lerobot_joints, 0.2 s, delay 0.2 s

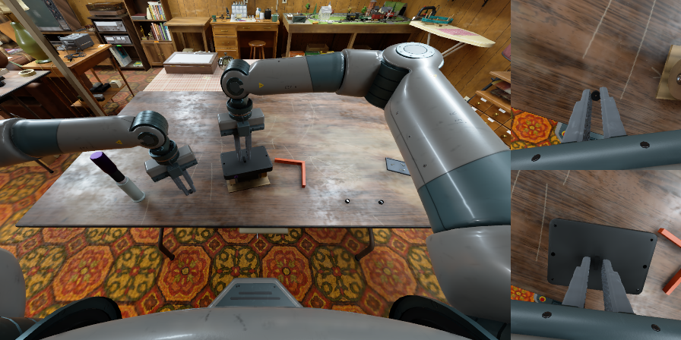R joints 99 11 -96 97 -82 85 71, 557 41 898, 0 -1 -100, 25 -97 1, 20. L joints 88 54 -95 129 -95 82 -73, 467 235 821, 0 -6 -100, 51 -86 5, 15. Torso joints 609. Base. Head 0 50. Camera 133 2 1330, 64 0 -77, 0 -100 0
{"right_j1.pos": 98.8, "right_j2.pos": 11.2, "right_j3.pos": -95.9, "right_j4.pos": 97.4, "right_j5.pos": -82.3, "right_j6.pos": 84.9, "right_j7.pos": 70.8, "right_grip.pos": 16, "left_j1.pos": 88.0, "left_j2.pos": 53.8, "left_j3.pos": -95.3, "left_j4.pos": 129.5, "left_j5.pos": -94.7, "left_j6.pos": 81.9, "left_j7.pos": -73.3, "left_grip.pos": 11, "t1.pos": 609.3, "forward.pos": 0.0, "left.pos": 0.0, "turn_left.pos": 0.0, "pan.pos": -0.1, "tilt.pos": 49.9}

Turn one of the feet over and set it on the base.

{"right_j1.pos": 97.4, "right_j2.pos": 21.3, "right_j3.pos": -89.4, "right_j4.pos": 105.8, "right_j5.pos": -81.3, "right_j6.pos": 77.7, "right_j7.pos": 67.3, "right_grip.pos": 19, "left_j1.pos": 85.7, "left_j2.pos": 58.7, "left_j3.pos": -86.3, "left_j4.pos": 129.0, "left_j5.pos": -82.5, "left_j6.pos": 67.5, "left_j7.pos": -73.6, "left_grip.pos": 7, "t1.pos": 617.4, "forward.pos": 0.0, "left.pos": 0.2, "turn_left.pos": 0.0, "pan.pos": 0.0, "tilt.pos": 50.0}
